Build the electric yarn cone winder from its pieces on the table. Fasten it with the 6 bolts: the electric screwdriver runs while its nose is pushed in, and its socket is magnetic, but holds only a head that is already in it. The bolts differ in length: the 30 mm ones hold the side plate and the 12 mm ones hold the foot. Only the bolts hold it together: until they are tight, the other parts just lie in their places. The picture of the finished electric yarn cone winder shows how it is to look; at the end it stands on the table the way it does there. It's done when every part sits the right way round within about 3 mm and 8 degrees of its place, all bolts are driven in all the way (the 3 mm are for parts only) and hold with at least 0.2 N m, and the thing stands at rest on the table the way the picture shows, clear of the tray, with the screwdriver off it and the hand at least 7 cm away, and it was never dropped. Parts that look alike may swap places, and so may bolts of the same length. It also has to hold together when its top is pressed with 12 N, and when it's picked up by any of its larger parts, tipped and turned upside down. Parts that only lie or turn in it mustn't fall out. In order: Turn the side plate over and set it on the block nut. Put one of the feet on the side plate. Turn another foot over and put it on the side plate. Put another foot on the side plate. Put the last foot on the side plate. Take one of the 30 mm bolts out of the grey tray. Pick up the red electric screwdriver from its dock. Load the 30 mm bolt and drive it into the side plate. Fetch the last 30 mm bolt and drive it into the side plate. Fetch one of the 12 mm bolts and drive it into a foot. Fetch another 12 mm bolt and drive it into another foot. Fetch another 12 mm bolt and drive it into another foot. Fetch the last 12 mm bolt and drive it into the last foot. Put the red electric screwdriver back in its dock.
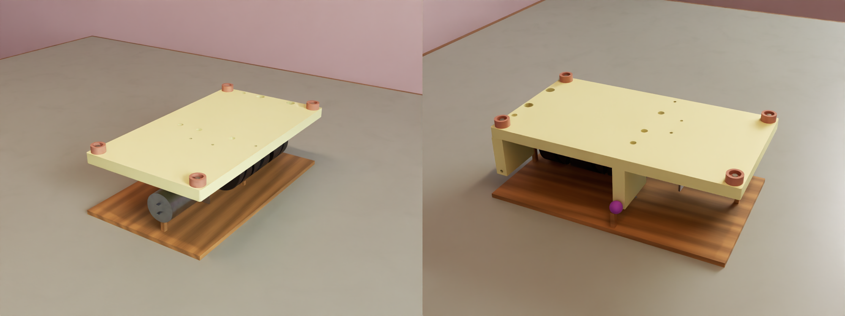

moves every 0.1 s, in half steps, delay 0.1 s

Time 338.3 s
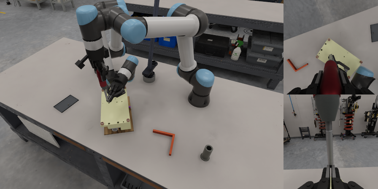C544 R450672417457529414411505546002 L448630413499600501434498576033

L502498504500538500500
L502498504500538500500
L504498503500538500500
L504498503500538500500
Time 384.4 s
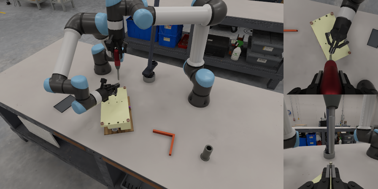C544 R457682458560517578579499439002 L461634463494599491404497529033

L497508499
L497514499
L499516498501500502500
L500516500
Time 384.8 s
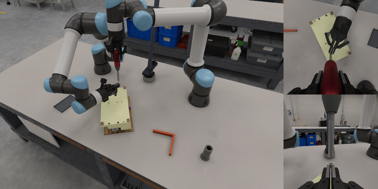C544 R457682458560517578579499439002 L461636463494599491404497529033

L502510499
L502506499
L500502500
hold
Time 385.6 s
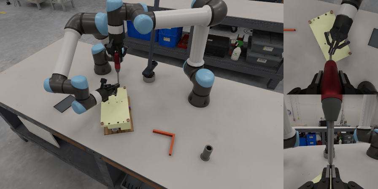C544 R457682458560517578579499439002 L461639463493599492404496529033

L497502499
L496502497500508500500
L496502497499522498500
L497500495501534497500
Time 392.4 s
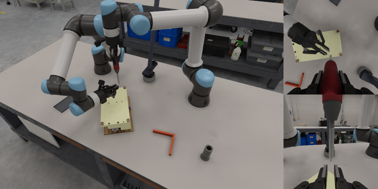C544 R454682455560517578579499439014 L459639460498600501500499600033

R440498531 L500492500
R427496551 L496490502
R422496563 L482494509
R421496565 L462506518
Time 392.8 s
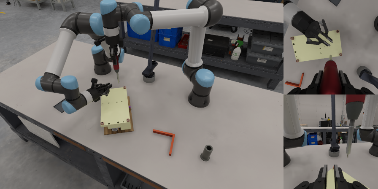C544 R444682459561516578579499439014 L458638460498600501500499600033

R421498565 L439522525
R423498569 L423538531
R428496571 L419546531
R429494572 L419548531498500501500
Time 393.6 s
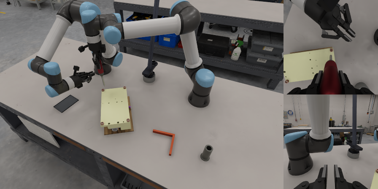C544 R411681489561516577578499438014 L431653471499600500500500600033

R426494570 L496514500
R434498563
R448502547
R466502529
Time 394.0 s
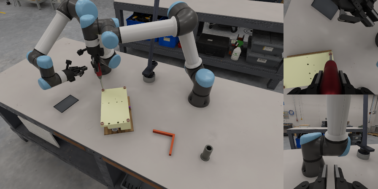C544 R393680505562516577578499438014 L427659472498600500500500600033

R482500514
R495500503
hold
hold
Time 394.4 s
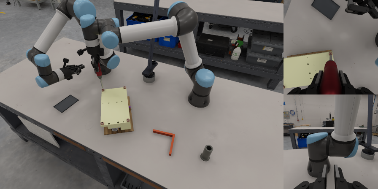C544 R388680509561517578579499438014 L428659472498600500500500600033

hold
L500498500
hold
hold
hold
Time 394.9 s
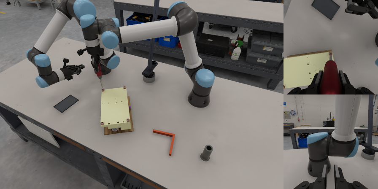C544 R389680509560517578579499439014 L428659472498600500500500600033

hold
hold
hold
hold
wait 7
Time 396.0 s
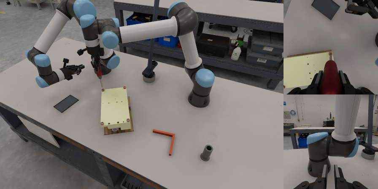C544 R389680509560517578579499439014 L428659472498600500500500600033

hold
L500500500
L498504501
L497508499
L497508499
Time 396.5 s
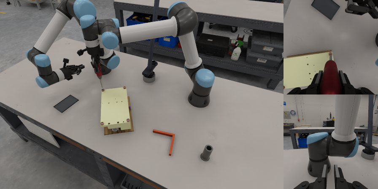C544 R389680509560517578579499439014 L427659472498600500500500600033

L497508499
L500506500
L500502500
L497500499
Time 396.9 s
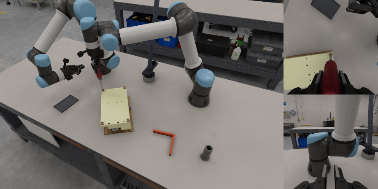C544 R389680509560517578579499439014 L427662472498600500500500600033

hold
L500502500
hold
L503502501
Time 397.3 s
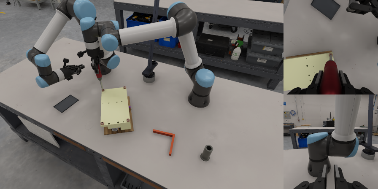C544 R389680509560517578579499439014 L427662472498600500500500600033

hold
hold
L500502500
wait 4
L500498500
L502494499
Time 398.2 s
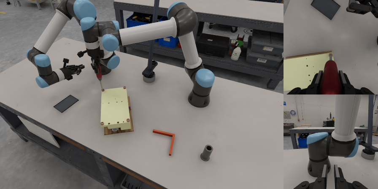C544 R389680509560517578579499439014 L427662472497600500500500600033

L502492499
hold
hold
L498498501
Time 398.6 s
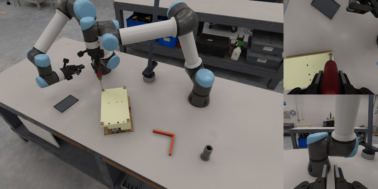C544 R389680509560517578579499439014 L427661472498600500500500600033

L499500503
L501502502
hold
L499500498
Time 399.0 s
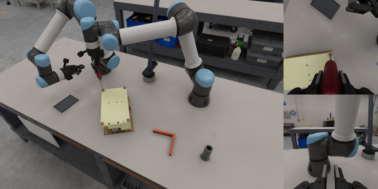C544 R389680509560517578579499439014 L427662472498600500500500600033

L499502498
hold
hold
hold
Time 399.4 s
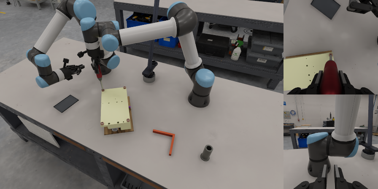C544 R389680509560517578579499439014 L427662472498600500500500600033

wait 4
L500500500
L501502502
L501504502
L500504500
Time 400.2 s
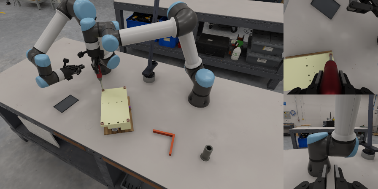C544 R389680509560517578579499439014 L427663472498600500500500600033

L499504498
L499506498
L500504500
L500506500
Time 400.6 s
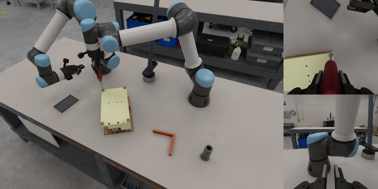C544 R389680509560517578579499439014 L427664472498600500500500600033

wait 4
L501506502
hold
hold
hold
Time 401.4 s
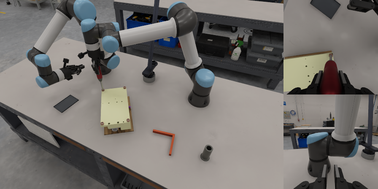C544 R389680509560517578579499439014 L427664472498600500500500600033

L502506499
hold
hold
hold
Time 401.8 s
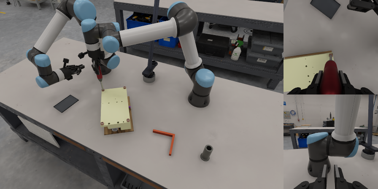C544 R389680509560517578579499439014 L427664472497600500500500600033

hold
L502508499
hold
hold
hold
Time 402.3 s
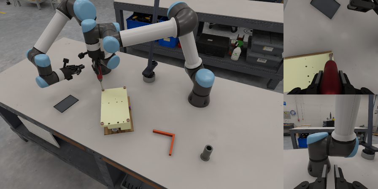C544 R389680509560517578579499439014 L427664472497600501500499600033

hold
hold
L500506500
hold
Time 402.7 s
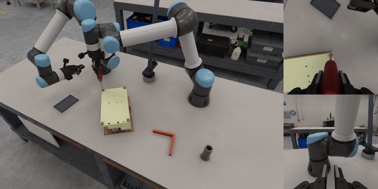C544 R389680509560517578579499439014 L427664472497600501500499600033

hold
hold
hold
hold
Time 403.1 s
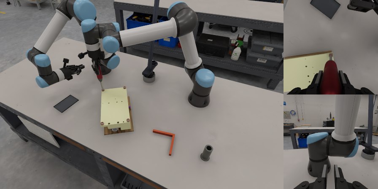C544 R389680509560517578579499439014 L427664472498600501500499600033

hold
hold
hold
hold
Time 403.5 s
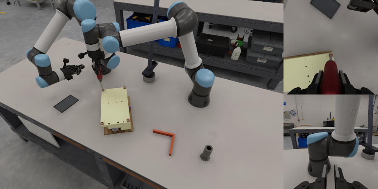C544 R389680509560517578579499439014 L427664472498600501500499600033

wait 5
L501508497
hold
hold
hold
L501506502
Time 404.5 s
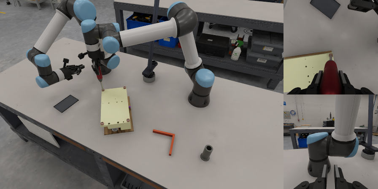C544 R389680509560517578579499439014 L427664472498600501500499600033

hold
L501508502
hold
hold
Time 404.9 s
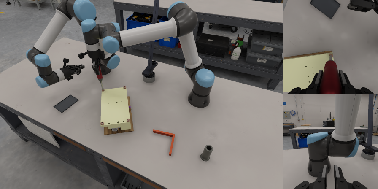C544 R389680509560517578579499439014 L427665472497600501500499600033

hold
hold
hold
hold
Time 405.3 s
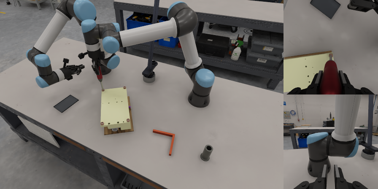C544 R389680509560517578579499439014 L427665472497600501500499600033

hold
hold
hold
hold
